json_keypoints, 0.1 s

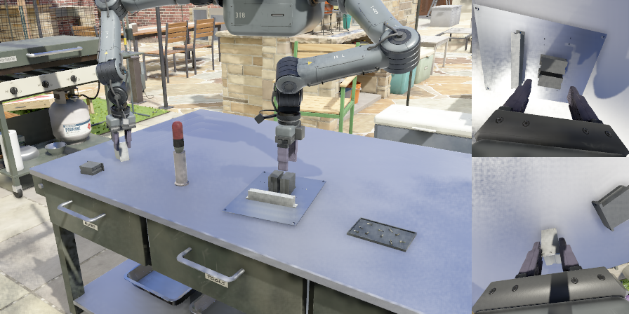R 284 -481 62, -8 -16 -98, 89 -45 0, 34. L 292 183 105, 1 -1 -100, -100 -5 -1, 71. Base. Camera 1455 645 601, -82 -45 -36, -47 88 -3
{"right": {"points": [293.5, -462.1, 179.6, 259.7, -469.1, 61.4, 308.3, -493.8, 61.6]}, "left": {"points": [291.6, 184.1, 224.7, 246.8, 181.2, 104.4, 337.8, 185.5, 104.9]}, "base": [0.0, 0.0, 0.000]}

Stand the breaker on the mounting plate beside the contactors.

{"right": {"points": [293.5, -462.1, 183.6, 266.4, -472.5, 65.5, 301.7, -490.5, 65.6]}, "left": {"points": [291.9, 183.1, 226.2, 247.4, 179.4, 105.8, 338.4, 184.4, 106.5]}}
